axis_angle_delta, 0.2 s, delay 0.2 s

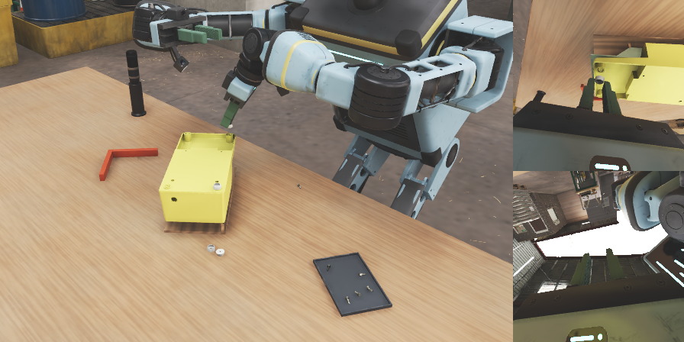R 537 -94 387, 1 100 8, -100 1 -1, 28. L 436 -162 153, 21 -37 -91, 86 50 0, 16. Base. Camera 1160 668 656, -61 -61 -51, -71 70 0

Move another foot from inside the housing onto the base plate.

right rotation: -0.03 0.16 0.99 0.1
left position: -0.1 0.1 -0.6; gripper: 1.1
base: 0.0 0.0 0.0
